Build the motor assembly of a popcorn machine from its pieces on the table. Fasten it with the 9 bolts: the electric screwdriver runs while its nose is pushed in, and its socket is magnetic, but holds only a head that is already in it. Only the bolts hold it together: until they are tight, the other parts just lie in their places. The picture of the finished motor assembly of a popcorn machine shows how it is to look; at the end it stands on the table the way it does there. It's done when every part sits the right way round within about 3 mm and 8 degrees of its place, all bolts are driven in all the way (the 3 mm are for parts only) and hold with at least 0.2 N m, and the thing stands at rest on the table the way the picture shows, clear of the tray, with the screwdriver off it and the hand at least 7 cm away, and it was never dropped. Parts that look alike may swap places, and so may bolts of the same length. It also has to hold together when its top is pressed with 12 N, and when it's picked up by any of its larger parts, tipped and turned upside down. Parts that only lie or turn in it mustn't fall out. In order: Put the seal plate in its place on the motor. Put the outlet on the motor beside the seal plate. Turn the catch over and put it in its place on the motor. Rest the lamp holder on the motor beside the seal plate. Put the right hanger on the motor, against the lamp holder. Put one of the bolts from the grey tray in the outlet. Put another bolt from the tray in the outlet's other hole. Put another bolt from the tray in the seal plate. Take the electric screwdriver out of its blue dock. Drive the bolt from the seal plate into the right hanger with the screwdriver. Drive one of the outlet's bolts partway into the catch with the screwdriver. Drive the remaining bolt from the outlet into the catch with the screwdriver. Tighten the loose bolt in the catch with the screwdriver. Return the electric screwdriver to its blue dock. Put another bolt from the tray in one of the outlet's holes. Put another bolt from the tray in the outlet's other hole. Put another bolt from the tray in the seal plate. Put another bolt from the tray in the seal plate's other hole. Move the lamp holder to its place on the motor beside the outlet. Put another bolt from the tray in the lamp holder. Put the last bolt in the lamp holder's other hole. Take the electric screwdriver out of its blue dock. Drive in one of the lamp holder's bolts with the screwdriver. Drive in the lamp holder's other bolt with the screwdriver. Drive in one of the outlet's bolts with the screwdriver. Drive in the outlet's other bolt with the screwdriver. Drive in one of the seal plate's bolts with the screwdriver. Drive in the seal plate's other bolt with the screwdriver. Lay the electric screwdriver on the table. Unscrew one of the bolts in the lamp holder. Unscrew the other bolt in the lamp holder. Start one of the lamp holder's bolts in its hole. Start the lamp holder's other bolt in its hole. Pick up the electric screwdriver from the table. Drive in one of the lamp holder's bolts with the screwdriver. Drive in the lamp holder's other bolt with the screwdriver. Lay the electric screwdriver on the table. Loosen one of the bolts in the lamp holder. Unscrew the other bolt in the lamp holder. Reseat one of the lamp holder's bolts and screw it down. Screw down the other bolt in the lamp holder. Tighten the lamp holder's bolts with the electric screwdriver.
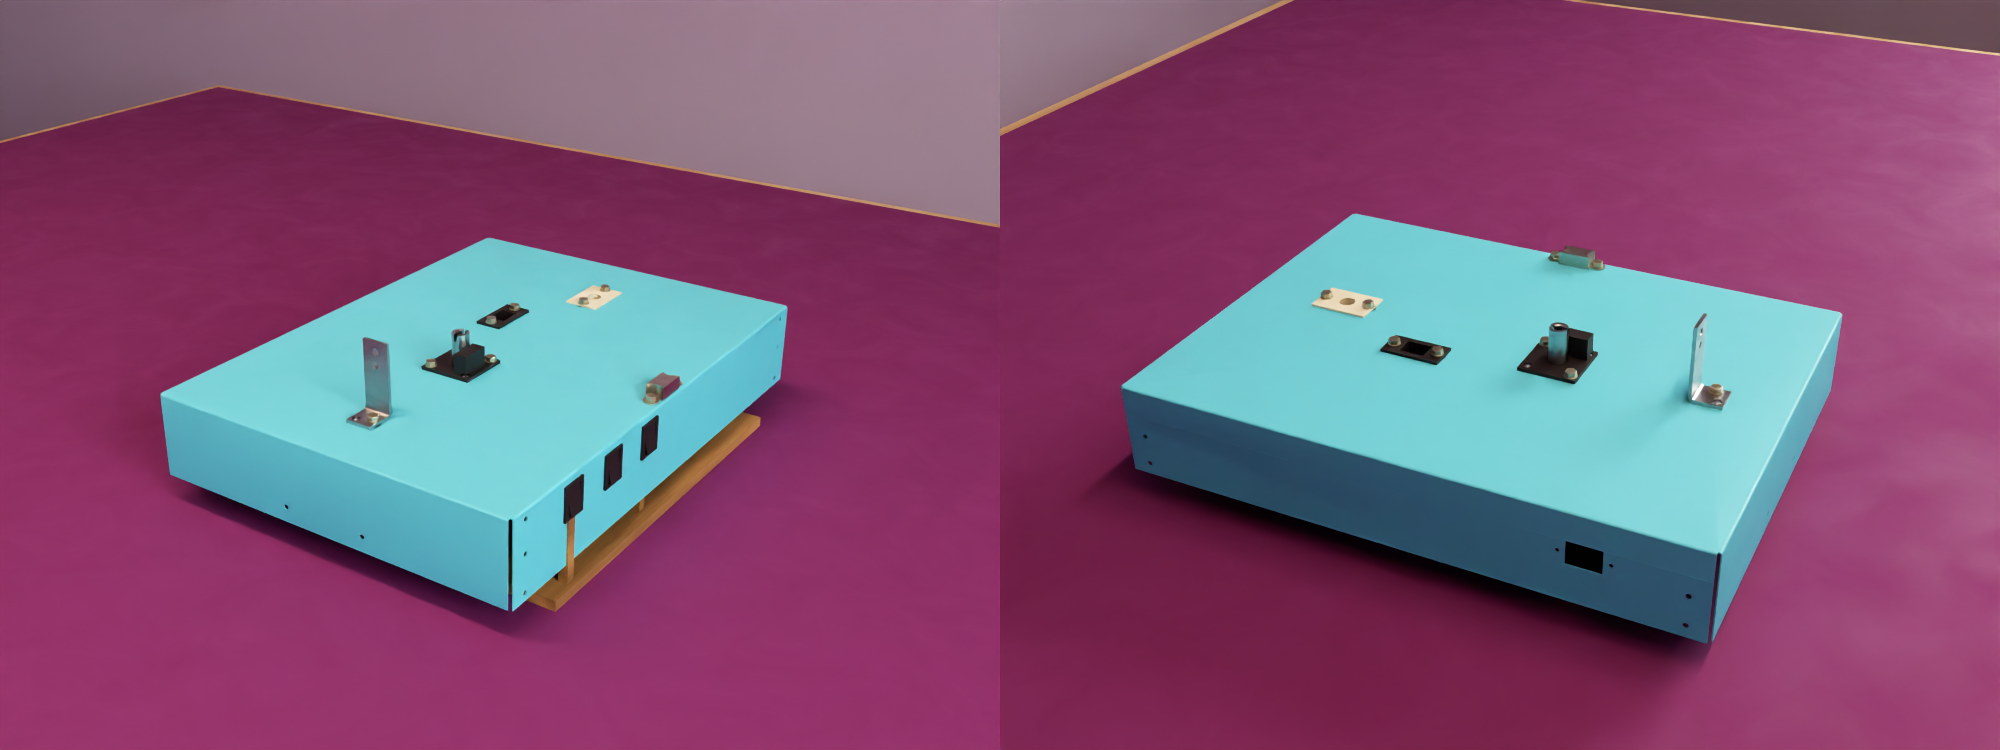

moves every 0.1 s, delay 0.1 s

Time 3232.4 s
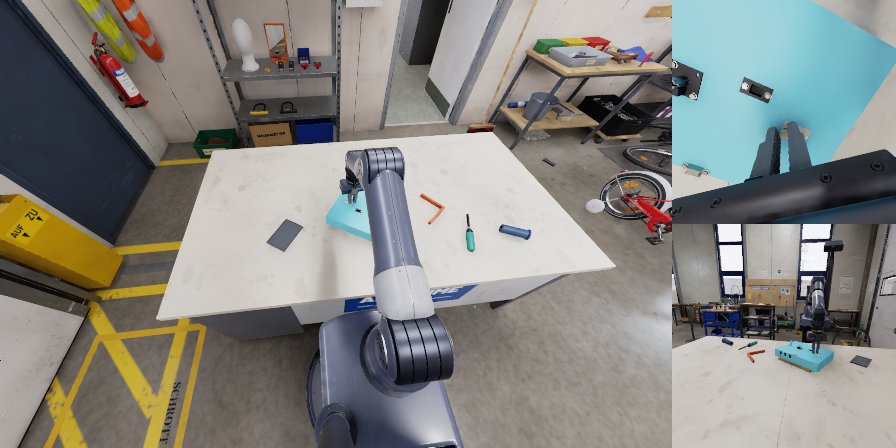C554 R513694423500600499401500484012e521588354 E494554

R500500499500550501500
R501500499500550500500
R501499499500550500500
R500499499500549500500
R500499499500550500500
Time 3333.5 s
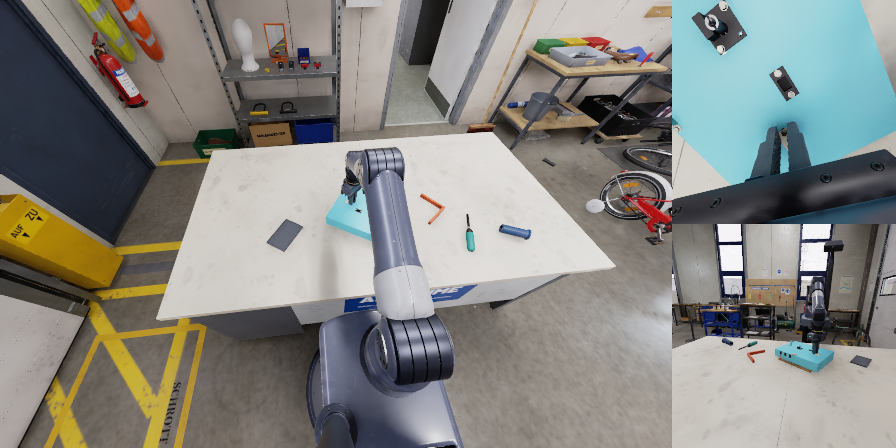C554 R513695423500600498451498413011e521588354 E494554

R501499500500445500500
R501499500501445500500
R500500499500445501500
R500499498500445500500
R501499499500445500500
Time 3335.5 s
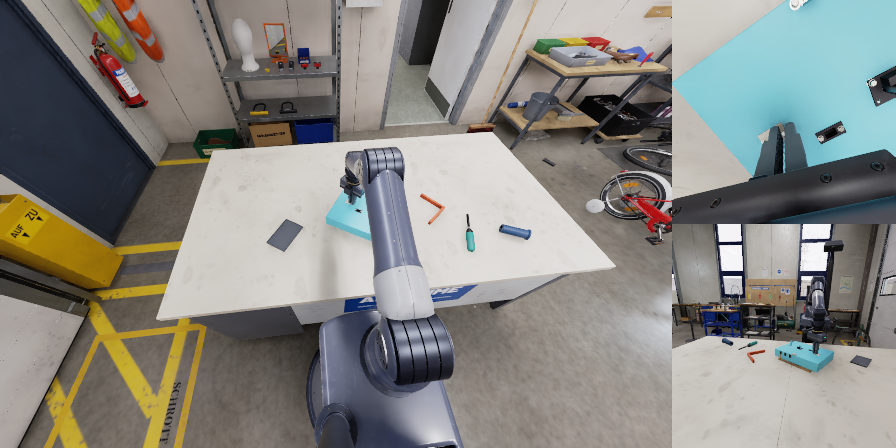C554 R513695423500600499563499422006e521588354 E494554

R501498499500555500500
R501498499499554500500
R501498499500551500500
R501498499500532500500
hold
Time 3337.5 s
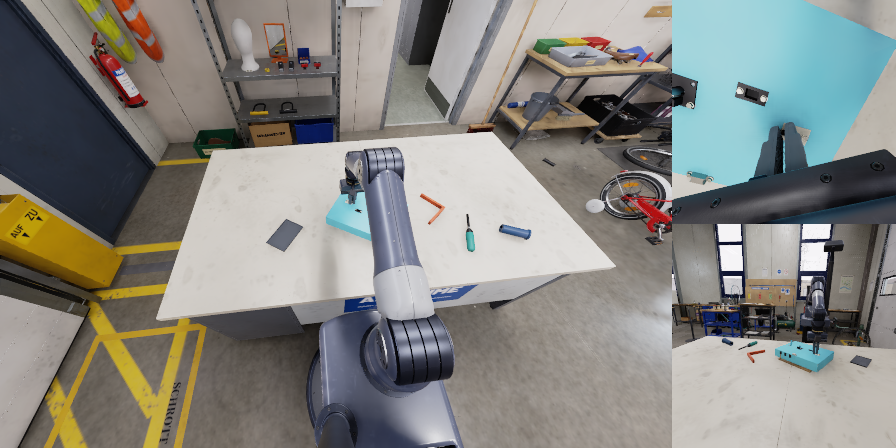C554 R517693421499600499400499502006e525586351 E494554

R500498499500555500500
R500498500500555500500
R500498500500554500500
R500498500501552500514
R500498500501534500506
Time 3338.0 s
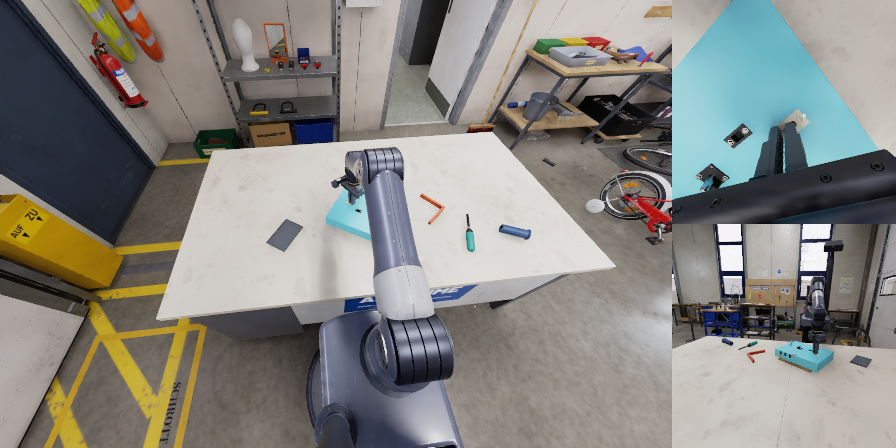C554 R513695423500600499452501588007e521588354 E494554

R501499499500509501500
R501500499500481501500
R501500499500458500500
R500500498500447500500
R500500498500446500500
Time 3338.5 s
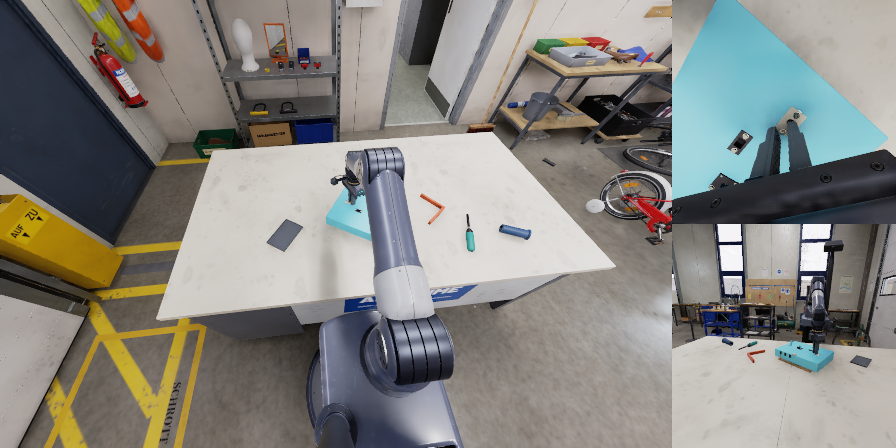C554 R513695423500600500433500574012e521588354 E494554

R501499499500445500500
R501499499500445500500
R500500499500445500500
R500500499500446500500
R500499499500445500500
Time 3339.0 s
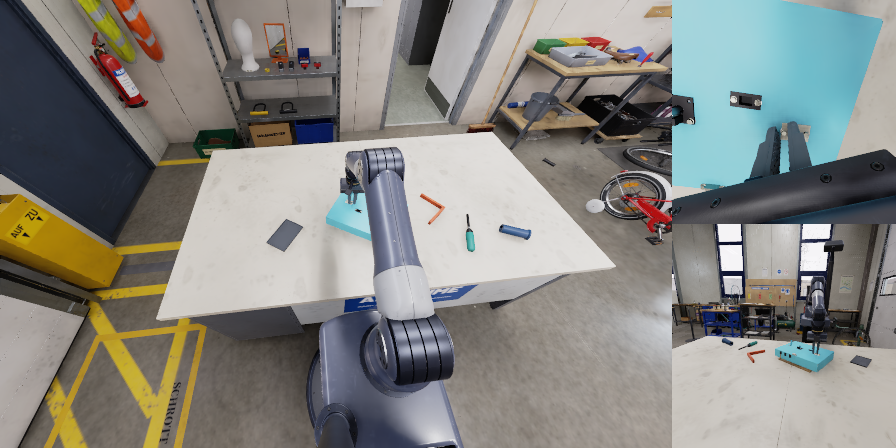C554 R513695423499600499402499480012e521588354 E494554

R501498499500445500500
R501498499500445500500
R501498499500445500500
R500499499500446500500
R500500499500446500500
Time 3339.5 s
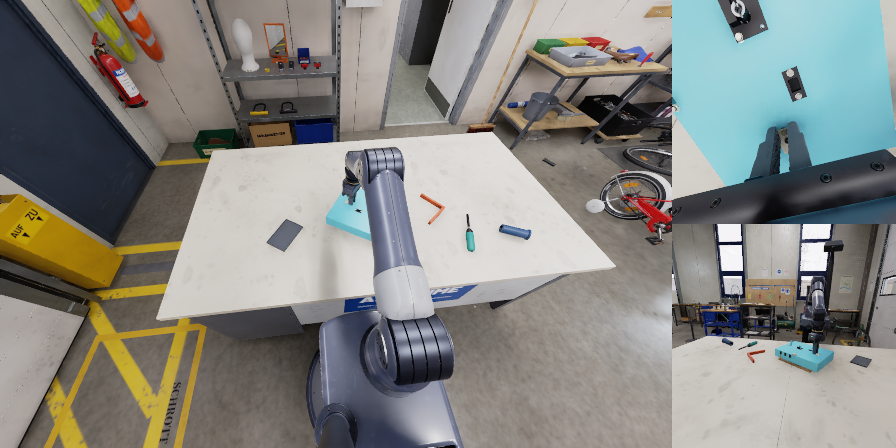C554 R513695423500600499459499409012e521588354 E494554

R501500499500446500500
R501499499500445500500
R501499499500445500500
R500499499500445500500
R500499499500445500500
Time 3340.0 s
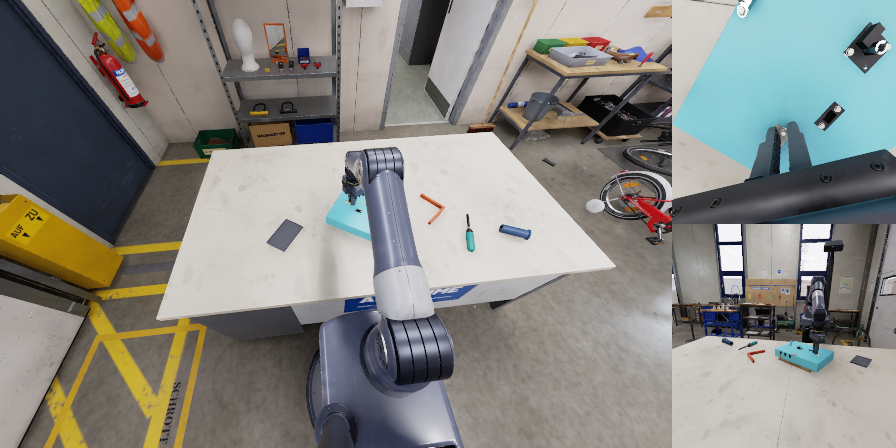C554 R513695423501600499558499418012e521588354 E494554

R500499499500448500500
R501499499500466500500
R501499499500487501500
hold
R501500500500500500488
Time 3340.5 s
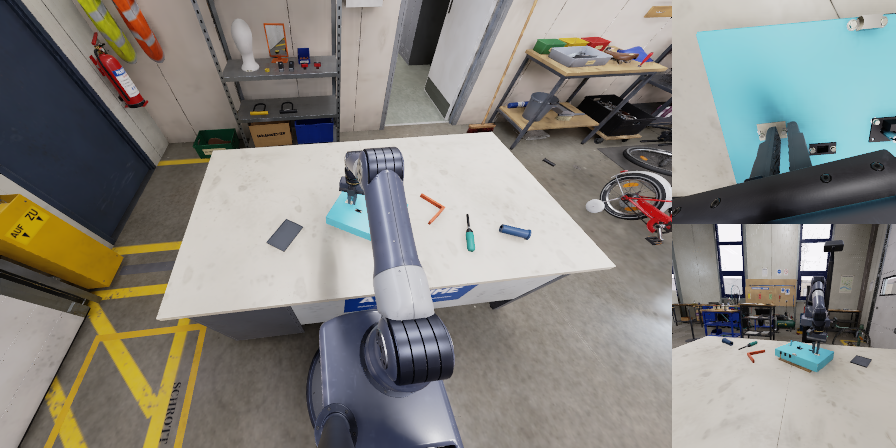C554 R513695423500600499598499478012e521588354 E494554

hold
R500499499
hold
R500499499500503500500
R500499499500522500500
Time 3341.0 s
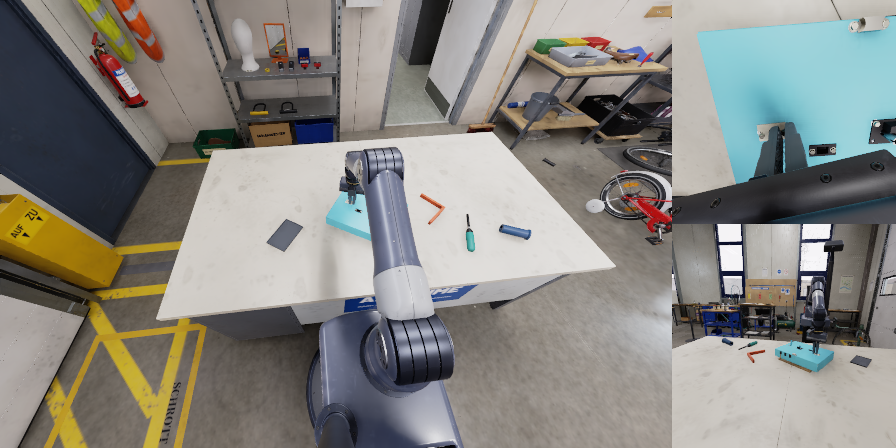C554 R517693421501600499598499478006e524586352 E494554

R500499499500543500500
R500499499500553500500
R501499498500554500500
R501499498500555500500
R501498498500555500500
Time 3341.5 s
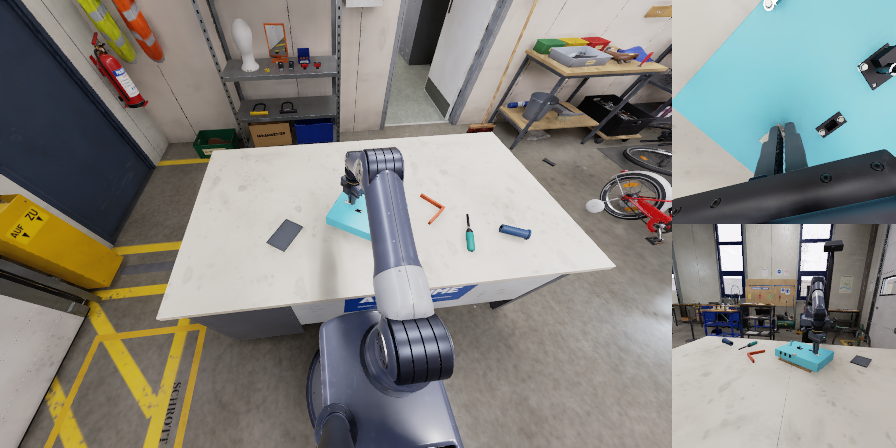C554 R513695423500600499547499412006e521588354 E494554

R501498499500554500500
R501499499500554500500
R501499499500554500500
R500499499500555500500
R500499499500555500500
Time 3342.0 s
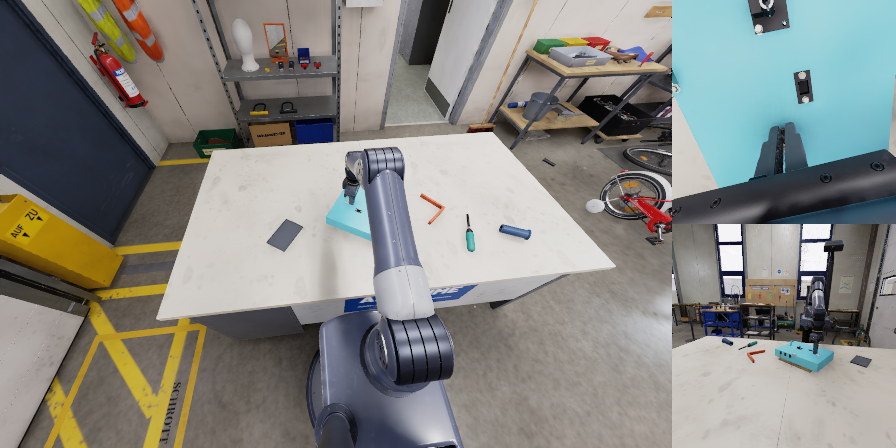C554 R517693421500600499457499410006e525586352 E494554

R501499499500554500500
R501499499500555500500
R500499499500555500500
R500499499500555500500
R501499499500555500500
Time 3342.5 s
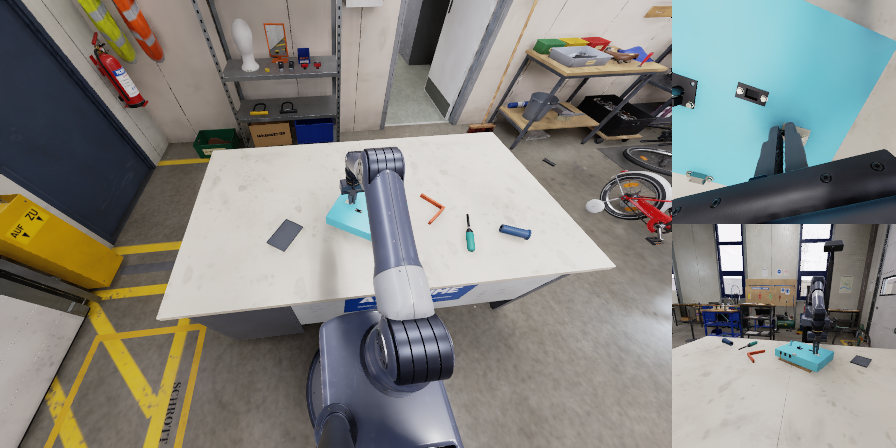C554 R513695423499600500400499503006e521588354 E494554

R501499499500555500500
R501498499500555500500
R501498499500554501500
R501498499500552501514
R500498499500534500506
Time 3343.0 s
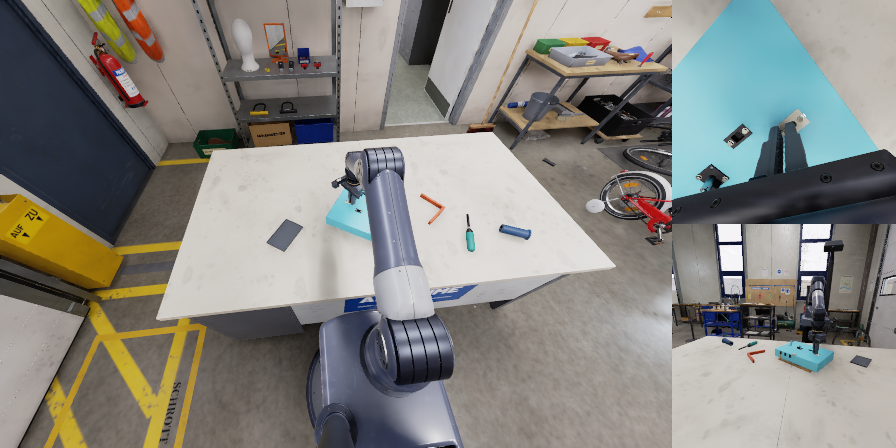C554 R517693421499600500452499588007e525586351 E494554

R500499500500510499500
R500499500500481500500
R500499499500457500500
R500499498500448500500
R500500499500445500500
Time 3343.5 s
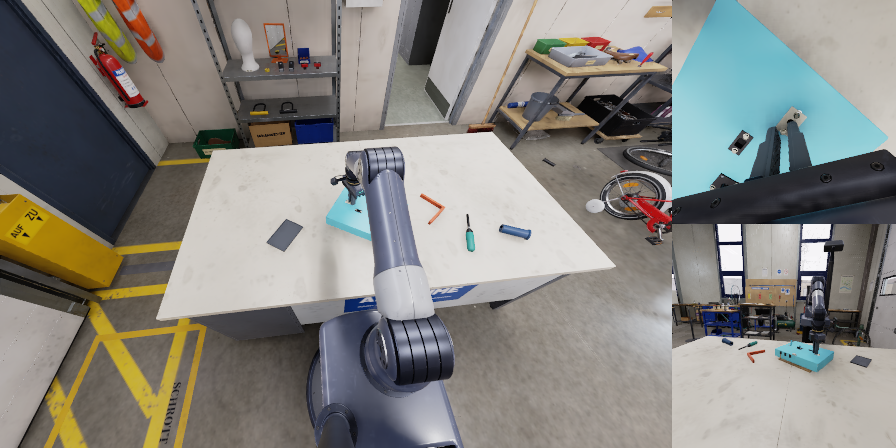C554 R513695423500600500441500581012e521588353 E494554

R501500499500446500500
R501499499500445500500
R500499499500446500500
R500499500500446500500
R500499499500446500500
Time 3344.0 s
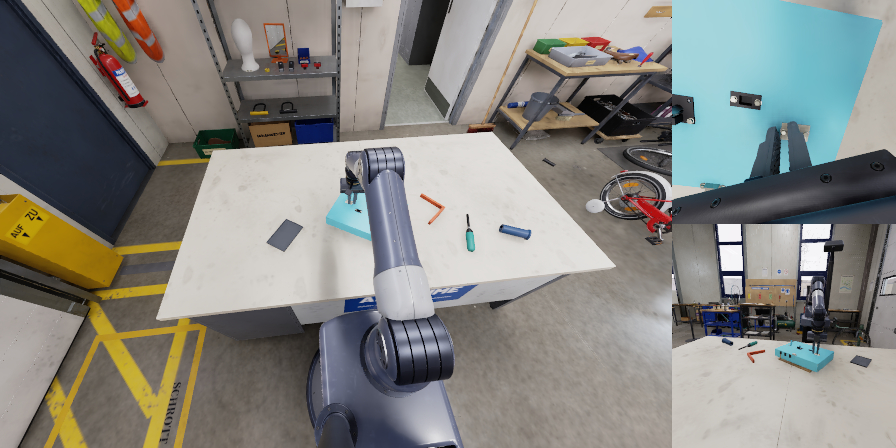C554 R513695423499600499402499479012e521588354 E494554

R501499499500446500500
R501499499500446500500
R501499499500445500500
R500499499500445500500
R500499499500446500500
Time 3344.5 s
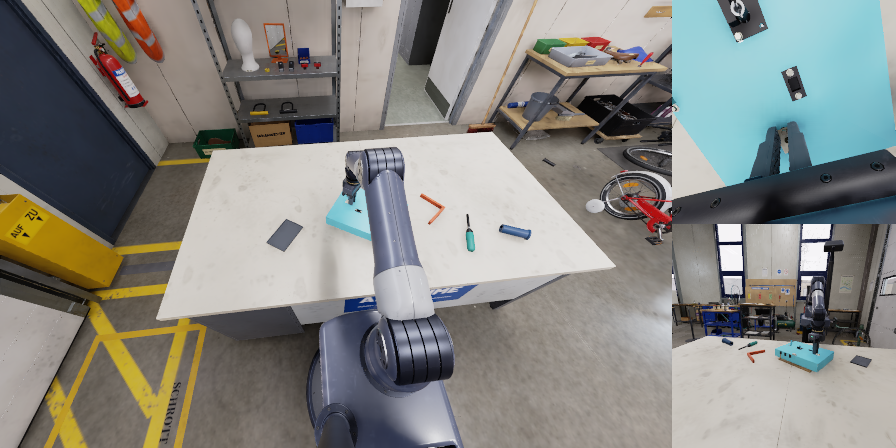C554 R513695423499600499459499409012e521588354 E494554

R500500499500445500500
R501500500500445500500
R500499500500446500500
R500499499501445500500
R500499499501445500500
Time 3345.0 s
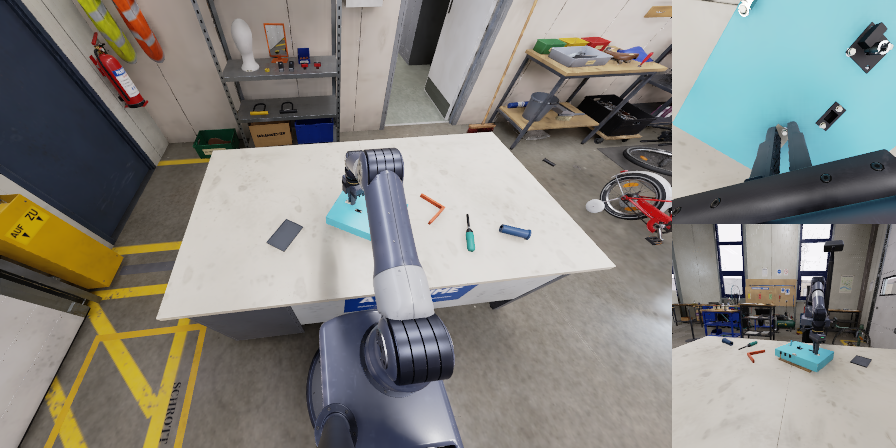C554 R513695423500600498566499425012e520588354 E494554

R501499499500448500500
R501499499500466500500
hold
R501499499500498500500
R501499499500500500488
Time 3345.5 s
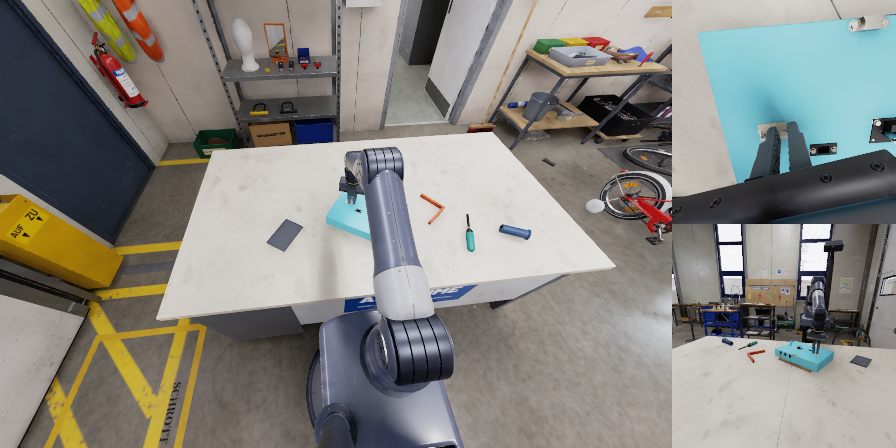C554 R513695423501600499597499478012e520588354 E494554

hold
hold
hold
hold
hold
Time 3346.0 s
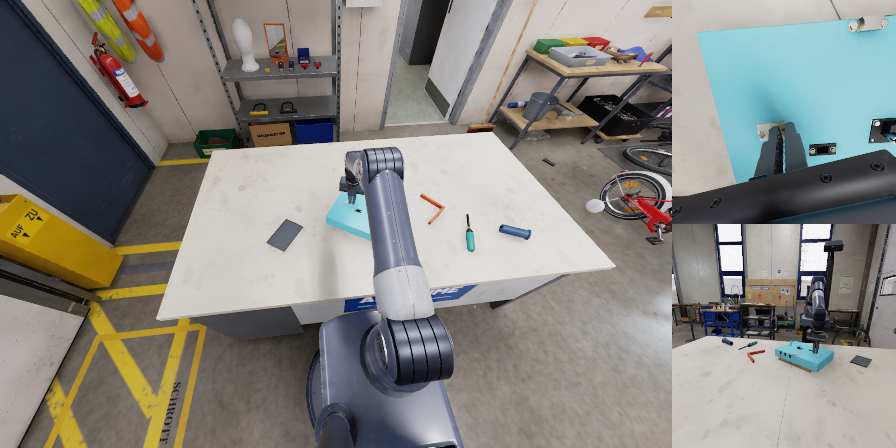C554 R513695423501600499597499477006e521588354 E494554

hold
hold
hold
hold
hold
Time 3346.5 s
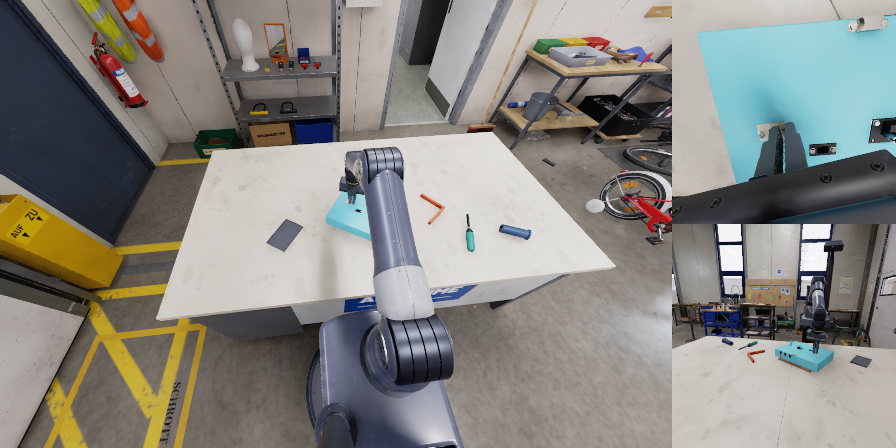C554 R513695423501600499597499477006e521588354 E494554

hold
R500499500500505500500
R501499500500526500500
R501499500500545500500
R501499500501554500500
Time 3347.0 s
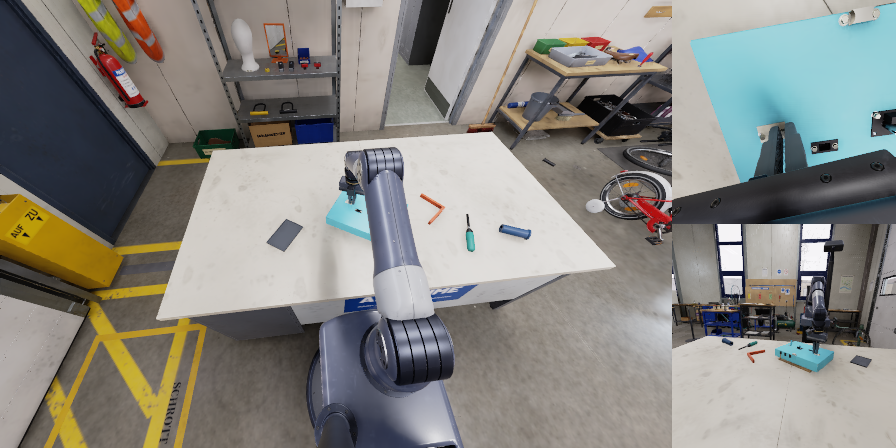C554 R513695423501600499588499453006e521588354 E494554

R501499499501555500500
R501499499500554500500
R501499499500555500500
R501499499500554500500
R501499499500554500500
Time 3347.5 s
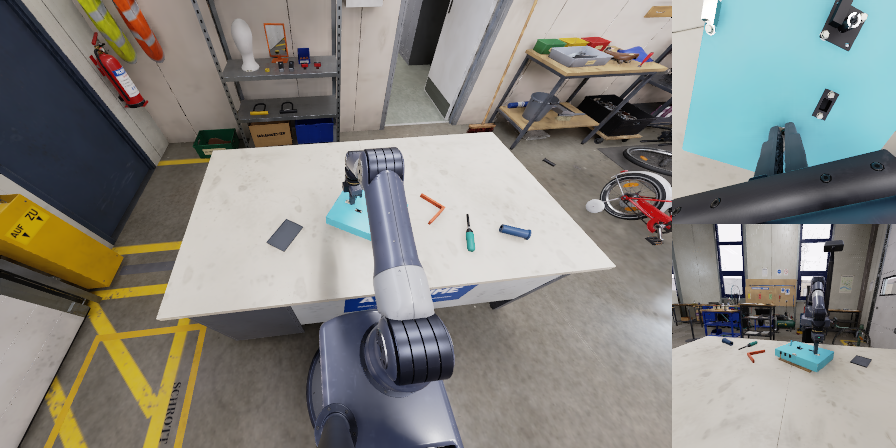C554 R513695423500600499503499400006e521588354 E494554

R501499499500555500500
R501499499500554500500
R501499499500555500500
R501499499500555500500
R501499499500555500500
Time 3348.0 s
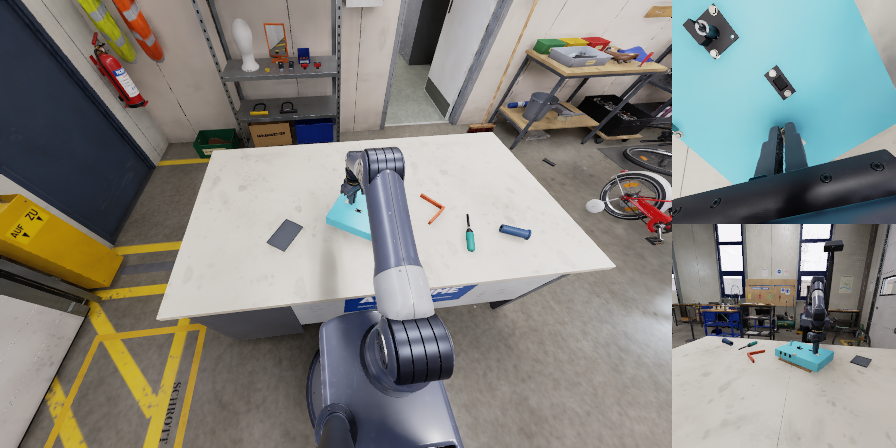C554 R513695423499600499421499438006e521588354 E494554

R501499499499555500500
R501499499499555500500
R501499499500555500500
R501499499500555500500
R501499499499555500500
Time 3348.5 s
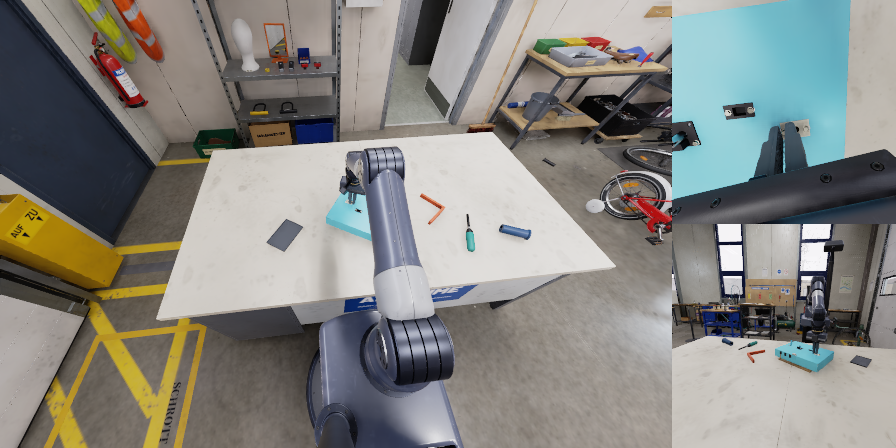C554 R513695423499600500407499537006e521588354 E494554

R501499499499555500500
R501499499500549500514
R501499499500530500506
R500499499500510500500
hold
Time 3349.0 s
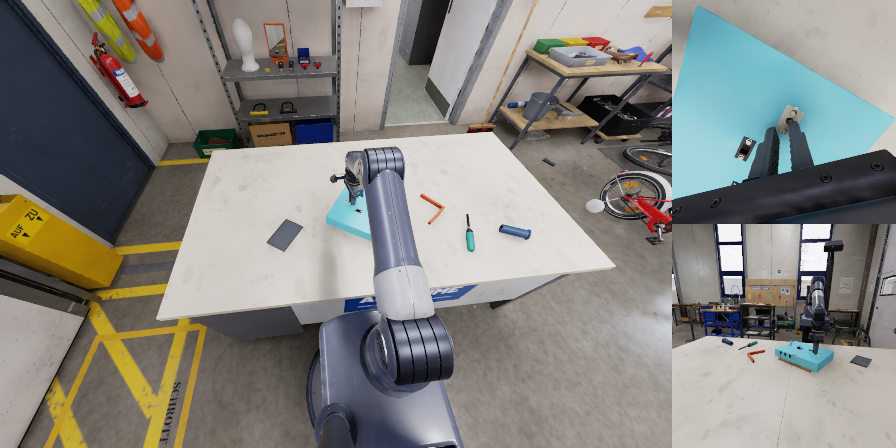C554 R513695423500600500469500595019e521588354 E494554

hold
hold
hold
hold
R501499499500494500500
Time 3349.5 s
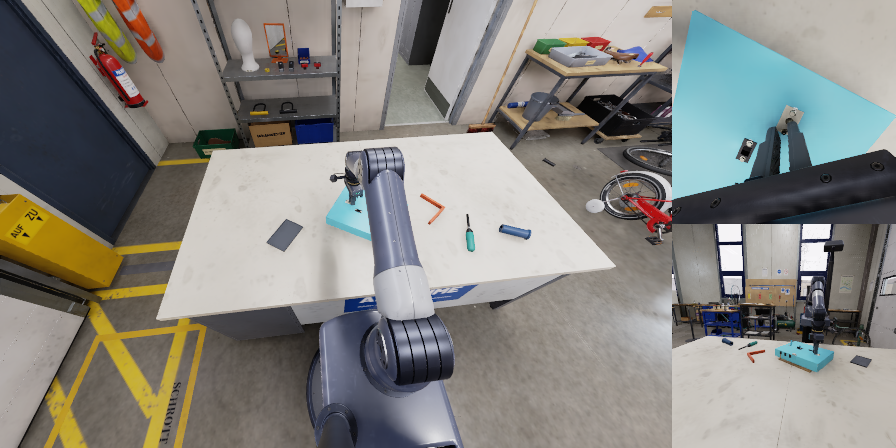C554 R513695423500600500470500596012e521588354 E494554

R501499499500474500500
R500499499500455501500
R500499499500447501500
R501500499500445500500
R501500499500445500500
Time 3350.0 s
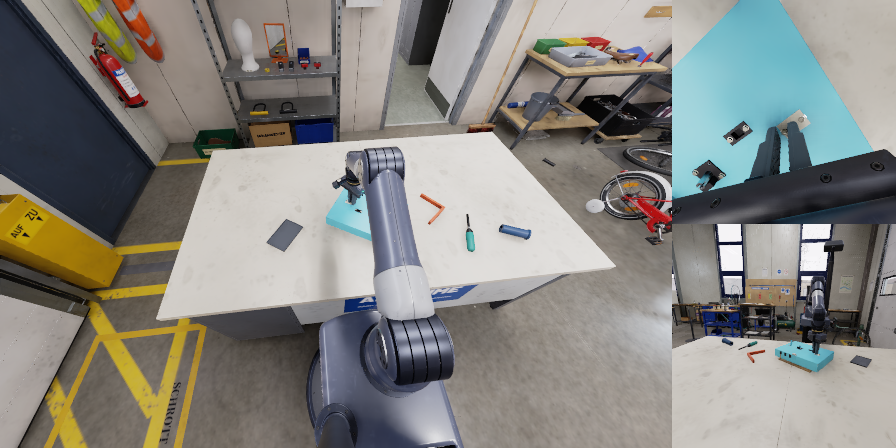C554 R513695423499600500417500555012e521588354 E494554

R500499499500446500500
R500499499500446500500
R500499499500445500500
R501499499500446500500
R501499499500445500500
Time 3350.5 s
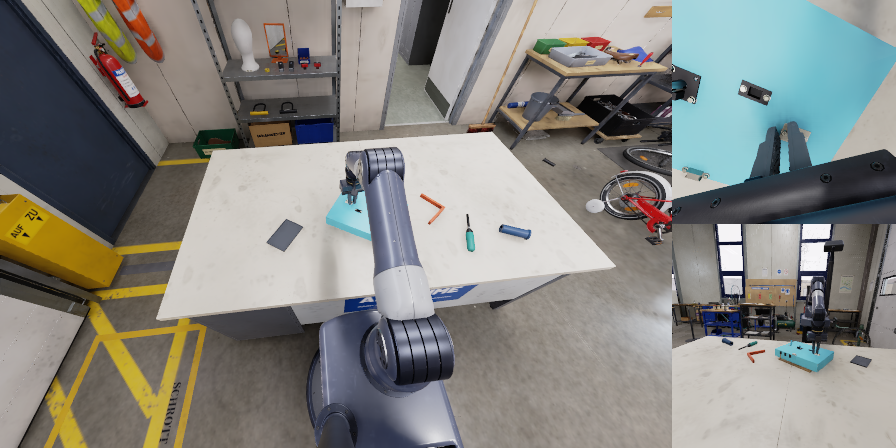C554 R513695423499600499410499456012e521588354 E494554

R500499499500445500500
R500499499500445500500
R500499500500445500500
R501499500500446501500
R501499500500445501500
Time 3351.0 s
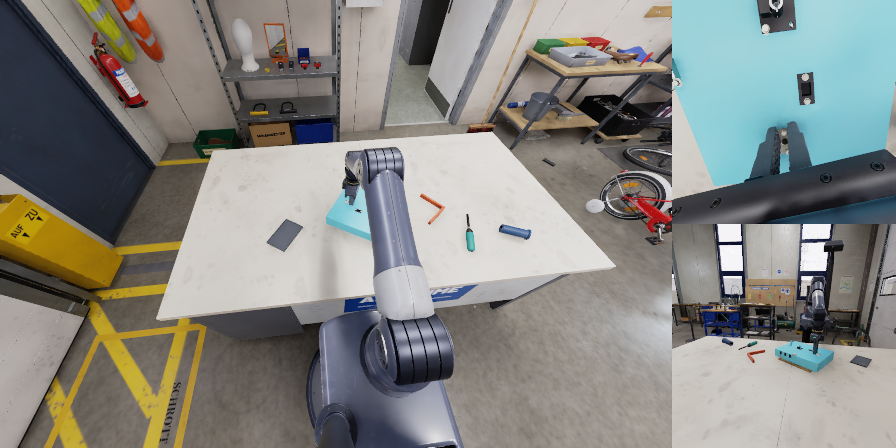C554 R513695423500600498494498400012e521588354 E494554

R501499499501446500500
R500500499501445500500
R499500499500445500500
R500500499500446500500
R500499499500451500500
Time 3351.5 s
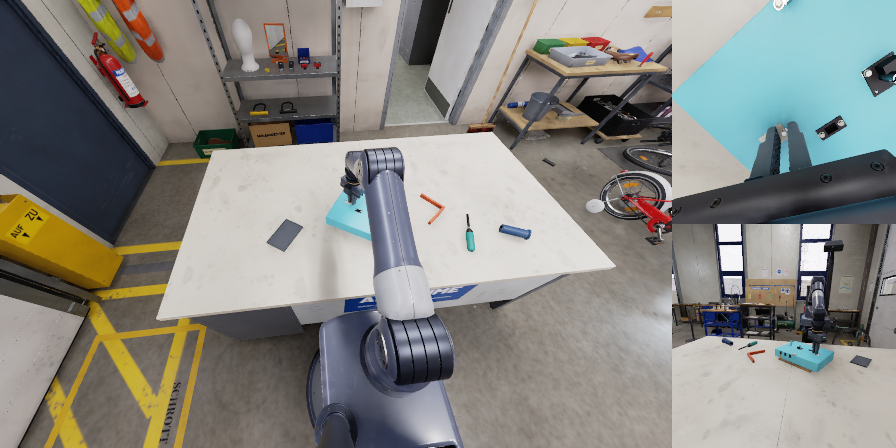C554 R513695423500600499583499444012e521588354 E494554

R500498499500470500500
hold
hold
R501500500500500500488
hold
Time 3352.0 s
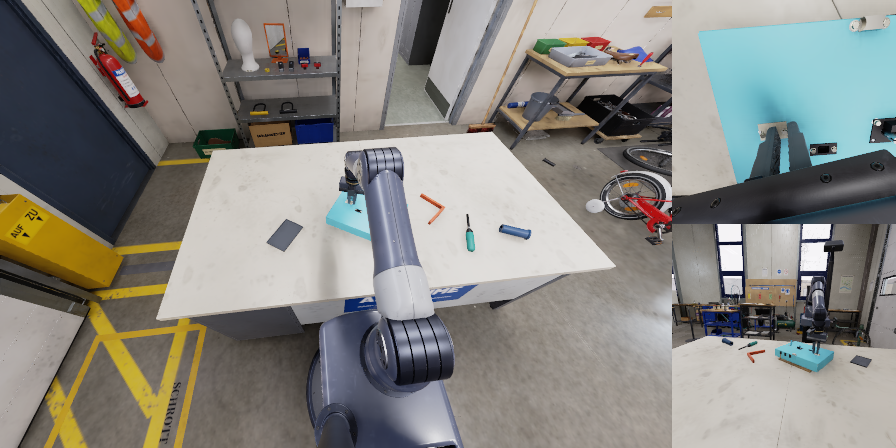C554 R513695423501600499597499478012e521588354 E494554

hold
R500499499
R500499499501506500500
R500499499501526500500
R500499499500545500500
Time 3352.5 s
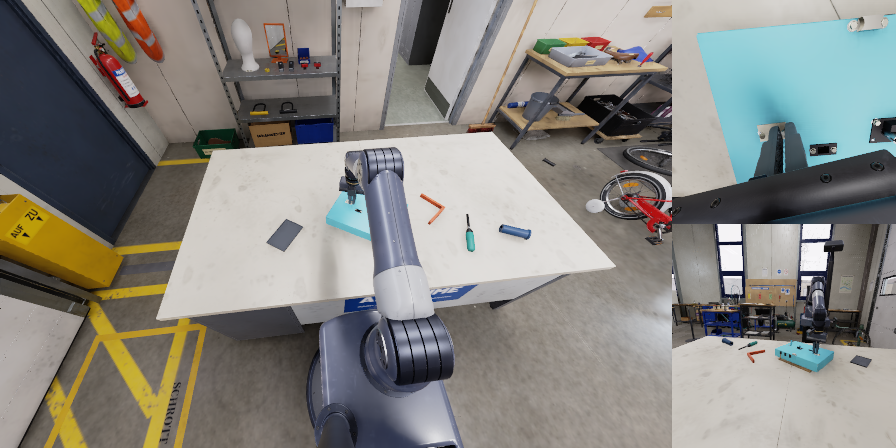C554 R513695423501600499597499474006e521588354 E494554

R500499499500553500500
R500499499500554500500
R500499499500554500500
R500499499500555501500
R500499499500554501500
